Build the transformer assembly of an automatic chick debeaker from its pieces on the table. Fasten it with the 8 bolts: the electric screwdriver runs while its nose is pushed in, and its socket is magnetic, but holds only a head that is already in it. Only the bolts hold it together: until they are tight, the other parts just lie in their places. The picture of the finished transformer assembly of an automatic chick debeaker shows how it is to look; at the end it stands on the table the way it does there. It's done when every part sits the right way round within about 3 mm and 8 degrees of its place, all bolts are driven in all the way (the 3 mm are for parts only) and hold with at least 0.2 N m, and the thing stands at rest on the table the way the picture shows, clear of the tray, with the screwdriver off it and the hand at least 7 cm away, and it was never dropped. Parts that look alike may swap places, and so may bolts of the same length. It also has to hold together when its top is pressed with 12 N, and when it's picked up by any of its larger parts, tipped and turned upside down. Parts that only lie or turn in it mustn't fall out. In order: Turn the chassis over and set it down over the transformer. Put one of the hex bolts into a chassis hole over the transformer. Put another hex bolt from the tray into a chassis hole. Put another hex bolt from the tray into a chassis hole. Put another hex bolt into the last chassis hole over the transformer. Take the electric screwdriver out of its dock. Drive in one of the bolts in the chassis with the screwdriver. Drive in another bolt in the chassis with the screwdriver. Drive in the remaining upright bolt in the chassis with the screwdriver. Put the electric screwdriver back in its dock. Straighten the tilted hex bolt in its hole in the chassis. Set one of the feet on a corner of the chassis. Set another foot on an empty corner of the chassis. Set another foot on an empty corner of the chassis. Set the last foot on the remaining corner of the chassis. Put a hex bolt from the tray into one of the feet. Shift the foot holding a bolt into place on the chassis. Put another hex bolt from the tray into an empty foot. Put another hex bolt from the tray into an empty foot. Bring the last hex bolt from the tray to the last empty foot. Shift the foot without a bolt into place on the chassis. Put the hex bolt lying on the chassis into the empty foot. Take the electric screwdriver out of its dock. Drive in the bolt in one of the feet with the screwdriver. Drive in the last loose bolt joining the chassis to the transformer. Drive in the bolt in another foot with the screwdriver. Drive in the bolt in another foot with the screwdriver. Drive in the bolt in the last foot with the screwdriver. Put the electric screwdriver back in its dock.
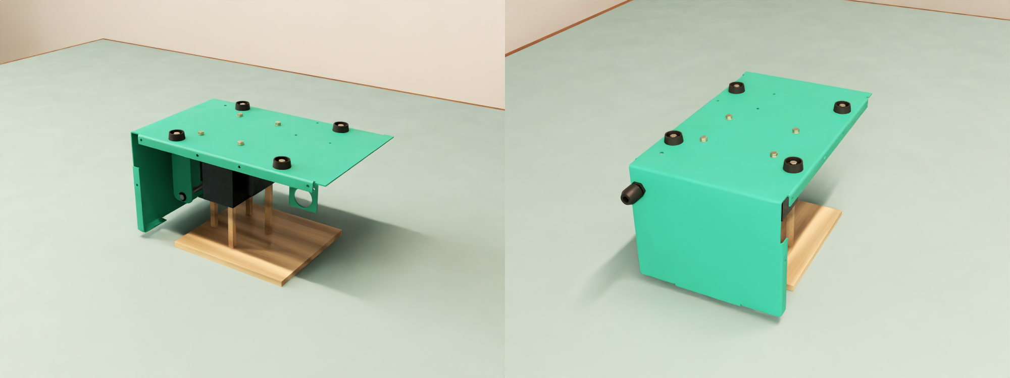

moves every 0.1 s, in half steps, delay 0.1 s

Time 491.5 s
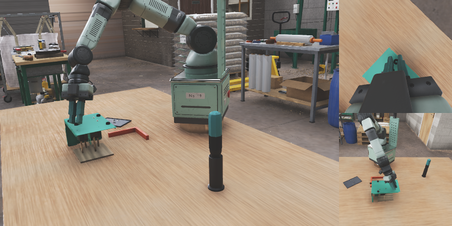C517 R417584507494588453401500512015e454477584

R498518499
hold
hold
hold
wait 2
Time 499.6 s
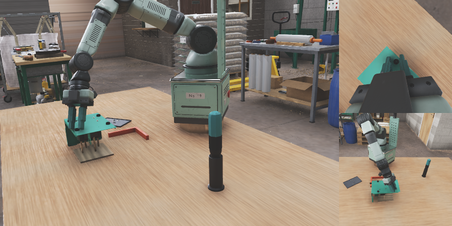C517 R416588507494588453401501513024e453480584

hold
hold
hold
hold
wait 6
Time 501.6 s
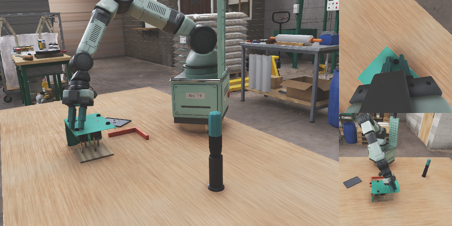C517 R416588507494588453401501513024e453480584

hold
hold
hold
hold
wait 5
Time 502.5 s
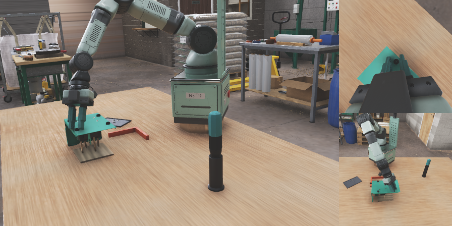C517 R416588507494588453401501513024e453480584

hold
hold
hold
hold
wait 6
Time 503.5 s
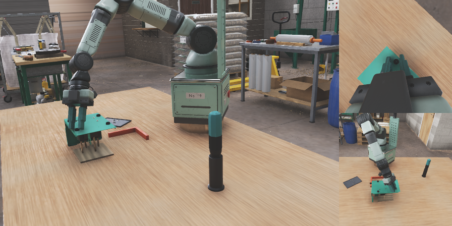C517 R416588507494588453401501513024e453480584

hold
hold
hold
hold
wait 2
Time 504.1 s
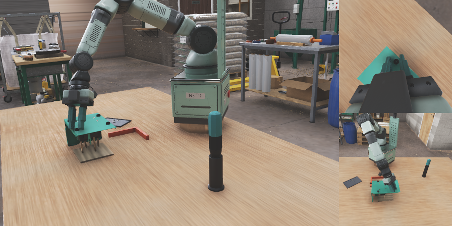C517 R416588507494588453401501513024e453480584

hold
hold
hold
hold
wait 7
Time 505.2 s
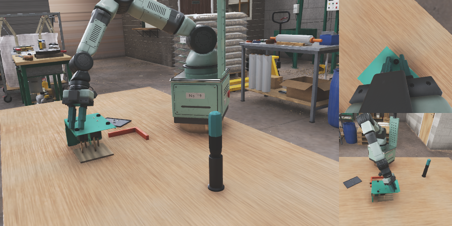C517 R416588507494588453401501513024e453480584

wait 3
R500492500
R500480500
R496460502500498500500
R490442505503496499503
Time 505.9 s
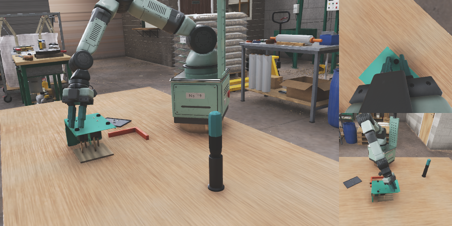C517 R416585507494588453401501513024e454477585

R467440519506490499500
R439450537510482499500
R420470551514476500497
R414490557514472500500
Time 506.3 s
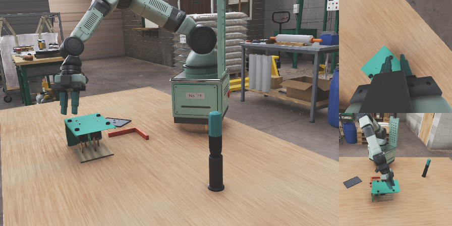C517 R407573513499591458400500503027e454477589

R416502565516472501500
R421504573518470502500
R433504581517470503500
R442504589516470505500
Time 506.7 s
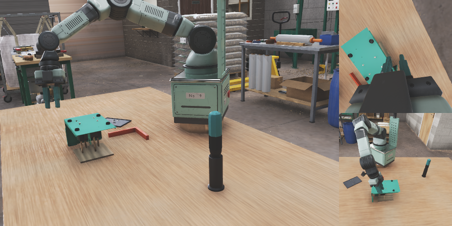C517 R391572526506595468401501483023e449487589

R453502598516470505500
R465500604516470505500
R478500607516470508503
R489504611516470508500
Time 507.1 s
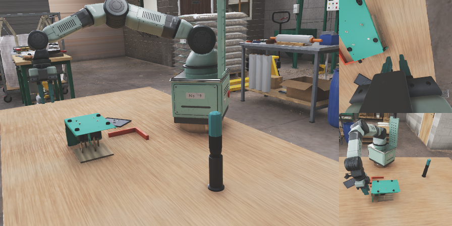C517 R380573550508598483409500458023e446493595

R506506608515470507500
R519508609515470510497
R531512605514472511500
R540514598511474509500
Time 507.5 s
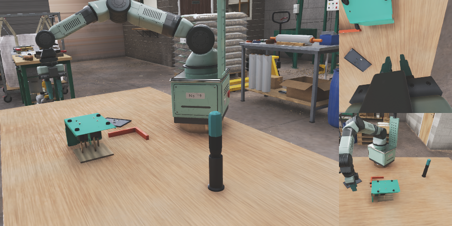C517 R381574571505600494419501441026e449487604

R549522590511474509500
R555528585511474509500
R564534575511476509500
R569540570508476510500
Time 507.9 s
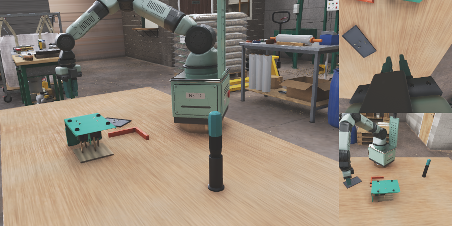C517 R391579591498600502433500426023e456476615

R574546563506478509503
R574548556506480509500
R572554550506482509497
R572560548506482509500
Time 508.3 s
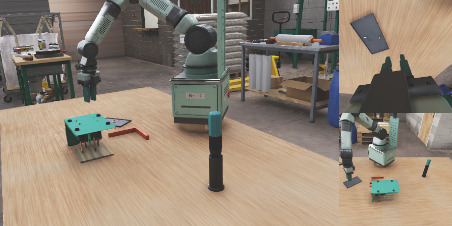C517 R409590606488599507448500415026e463468620

R563568542505484508500
R553576529503484507500
R540574523
R519560514501496503500
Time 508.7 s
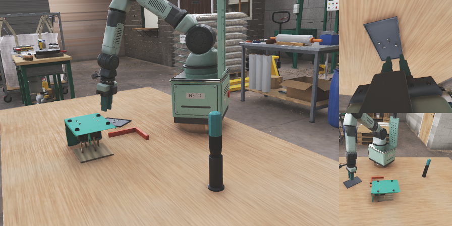C517 R421604614483598508458500409023e459470610

R506546509
R498530503502500501503
R499518502502500501500
R500508500502500501497
